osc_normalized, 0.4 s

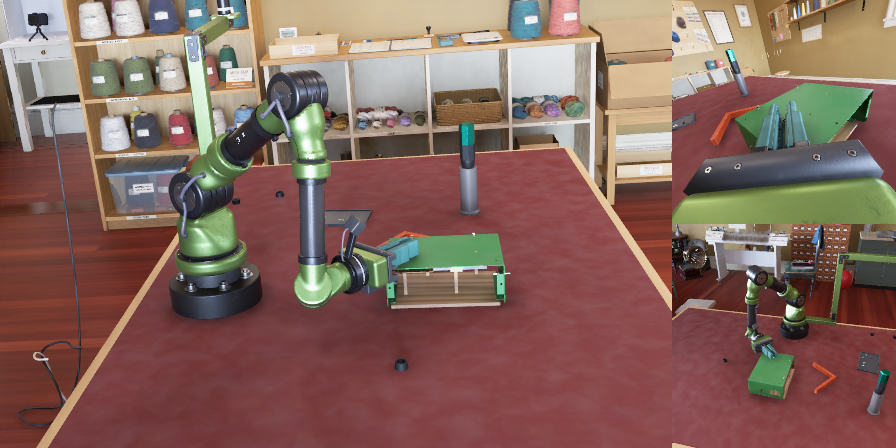R 361 -34 98, 70 71 1, 71 -71 1, 11. Camera 380 -1506 680, -9 94 -34, 99 7 -8

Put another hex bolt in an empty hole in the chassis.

[-0.011, -0.009, 0.068, 0.000, 0.000, 0.000, 0.77]
